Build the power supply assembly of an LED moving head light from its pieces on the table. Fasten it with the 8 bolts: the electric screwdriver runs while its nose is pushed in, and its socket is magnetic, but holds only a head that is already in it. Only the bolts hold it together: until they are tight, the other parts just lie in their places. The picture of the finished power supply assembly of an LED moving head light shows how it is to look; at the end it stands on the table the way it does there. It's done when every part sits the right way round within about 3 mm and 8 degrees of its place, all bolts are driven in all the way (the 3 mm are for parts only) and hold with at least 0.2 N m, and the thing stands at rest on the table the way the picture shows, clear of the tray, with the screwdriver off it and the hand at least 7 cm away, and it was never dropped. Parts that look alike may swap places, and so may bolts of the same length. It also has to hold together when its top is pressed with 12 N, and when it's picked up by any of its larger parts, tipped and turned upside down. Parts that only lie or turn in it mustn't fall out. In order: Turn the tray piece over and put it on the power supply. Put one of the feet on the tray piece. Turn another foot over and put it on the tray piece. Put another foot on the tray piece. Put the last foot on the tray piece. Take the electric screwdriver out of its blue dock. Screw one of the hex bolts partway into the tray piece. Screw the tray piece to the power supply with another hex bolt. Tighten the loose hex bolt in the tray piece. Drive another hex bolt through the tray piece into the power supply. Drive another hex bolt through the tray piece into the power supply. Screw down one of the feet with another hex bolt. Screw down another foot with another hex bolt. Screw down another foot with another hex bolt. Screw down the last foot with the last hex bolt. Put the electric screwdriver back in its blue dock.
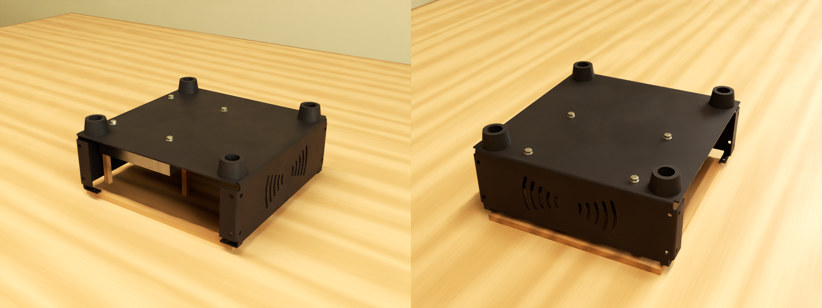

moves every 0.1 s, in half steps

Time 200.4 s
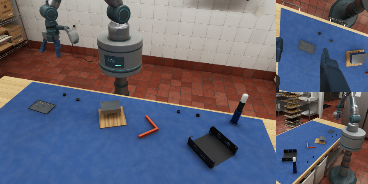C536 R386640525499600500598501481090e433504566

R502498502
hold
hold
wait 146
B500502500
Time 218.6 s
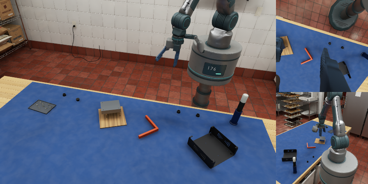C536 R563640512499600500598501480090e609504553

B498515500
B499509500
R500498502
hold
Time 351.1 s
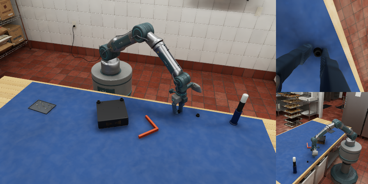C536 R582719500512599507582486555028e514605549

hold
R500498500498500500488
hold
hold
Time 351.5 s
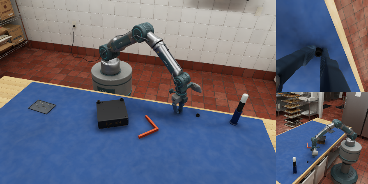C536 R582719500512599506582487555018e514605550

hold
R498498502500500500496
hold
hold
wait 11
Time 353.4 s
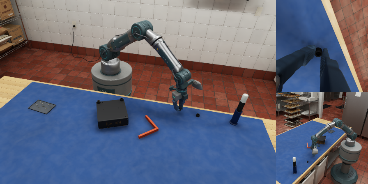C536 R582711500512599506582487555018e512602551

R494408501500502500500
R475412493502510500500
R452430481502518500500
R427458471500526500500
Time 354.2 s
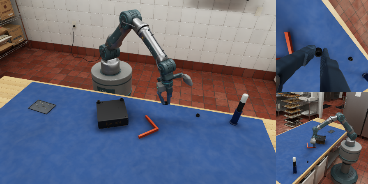C536 R555693488514599503596486525018e494587553

R407496465498532502500
R405496462498532502500
R403496462500532502500
R405496462500532502500
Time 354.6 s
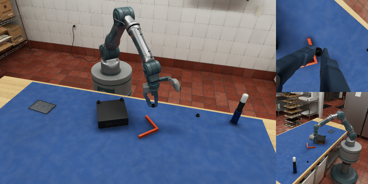C536 R534693480514599500599486501018e484583552

R407496463500534502500
R407498461498534502500
R407498461498532500500
R407498463500532500500
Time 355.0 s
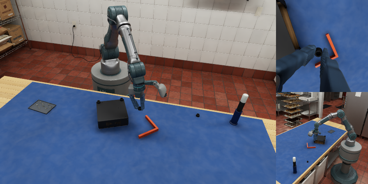C536 R517693473514599496597486480018e475581550

R409500465500532502500
R415508465500530502500
R427518469498524502500
R452528479498516502500
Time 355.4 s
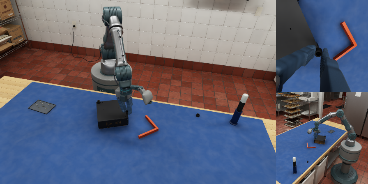C536 R498696464513599493590486458018e469582547

R475528491
R492516499500502500500
hold
hold
hold
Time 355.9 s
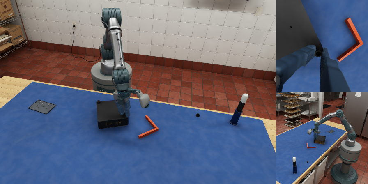C536 R496700464512599493589486456018e468583545

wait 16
R498500502
R500502502
R500504502
R502504502
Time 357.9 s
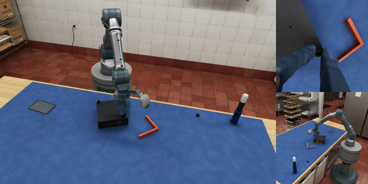C536 R496700464512599493589486456018e468584544

hold
hold
hold
R498498502498500500515
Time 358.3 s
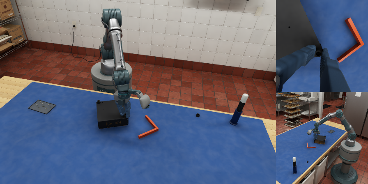C536 R497701464512599493589486456018e468584544

R498498502498500500506
R498496504500500500500
hold
hold
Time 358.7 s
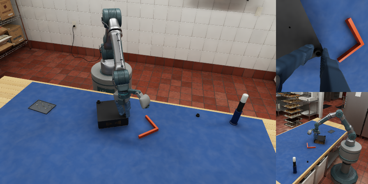C536 R497701464512599493589486456024e468584544

R500498502
hold
R500496502
R500494500500500500504
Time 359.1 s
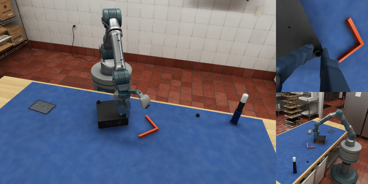C536 R497701464512599493589486456024e468584544

R500486500
R500476502500500500506
R498470502
R498474502
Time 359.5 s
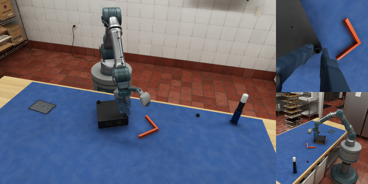C536 R497697464512599493589486456024e468582546

R498484502
R500492502
hold
hold
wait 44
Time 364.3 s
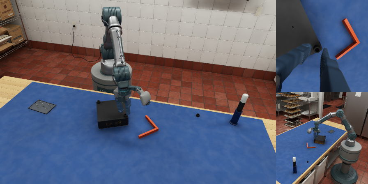C536 R497695464512599493589486456030e468582547

R504490502
R514474505
R533462509
R563468516
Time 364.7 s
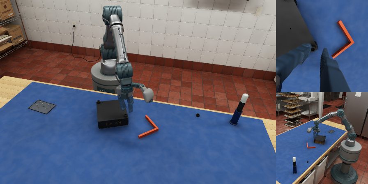C536 R502690465512599493589486456030e469581548

R586482521
R596492524
R596494526
R594494527
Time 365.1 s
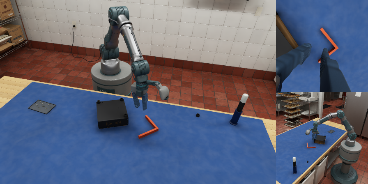C536 R523689469512599493589486456030e477582550

R594494527
R596496524
R598498522
R596496522
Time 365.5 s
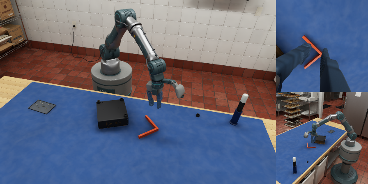C536 R544689474512599493589486456030e487585550

R594498524
R592498523
R592500523
R594500524
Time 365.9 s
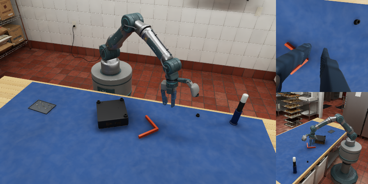C536 R564689478512599493589486456030e497591550

R598498526498500498504
R600498526
R598496524
R596498524
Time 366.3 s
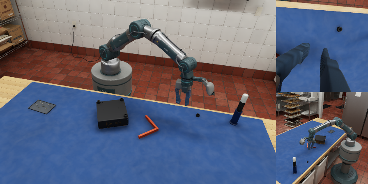C536 R586689483512599492589486456034e509600550

R594498524
R592500525
R588512523
R581536518500500498503
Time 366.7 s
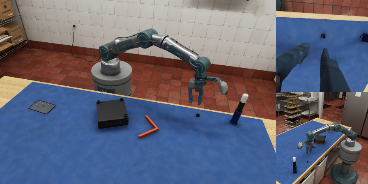C536 R606691487512599492589486456034e521614550

R563562512500500498503
R539582508500500498503
R520582506498500498496
R506564505
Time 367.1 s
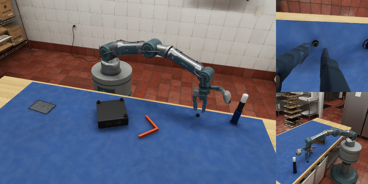C536 R614708488512599492589485456032e529629548

R500538504
R498516504
hold
R498496502
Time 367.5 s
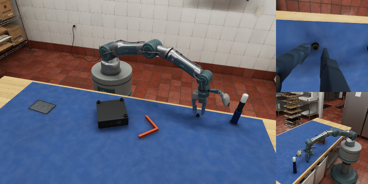C536 R614712488513599492588485456032e530630548

hold
hold
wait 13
R495508506
R493520509
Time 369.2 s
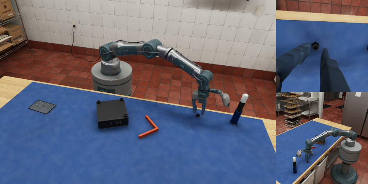C536 R614713488513599492588485456032e530630548

R493526511
R495524510500500500495
R495516506
R495506506
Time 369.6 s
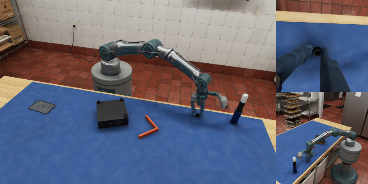C536 R613718490513599492589485456028e530630549

hold
hold
R498496502
R498496502500500500488
